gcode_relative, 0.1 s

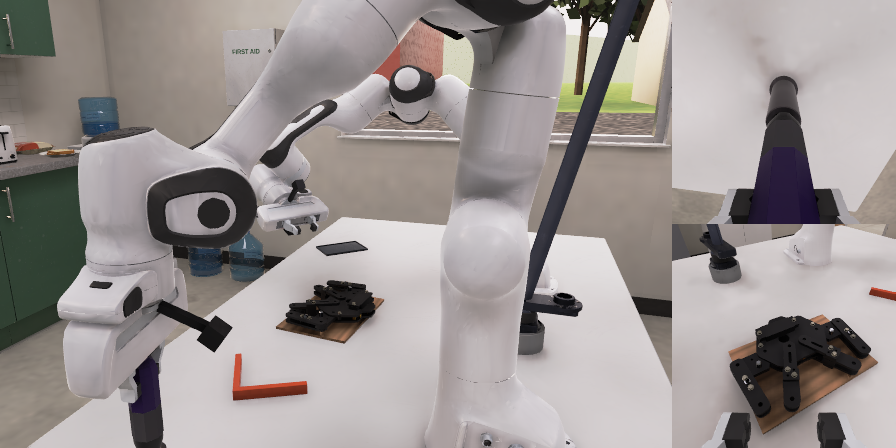R 547 -139 170, -76 53 -37, 57 82 0, 40. L 418 648 212, 3 1 -100, -20 98 0, 34. Camera 17 1080 545, 33 -91 -26, -94 -34 -1

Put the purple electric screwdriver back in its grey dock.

T2 G91 G1 X0.4 Y-0.1 Z-0.2 A0.0 B0.0 C0.0 S23.9
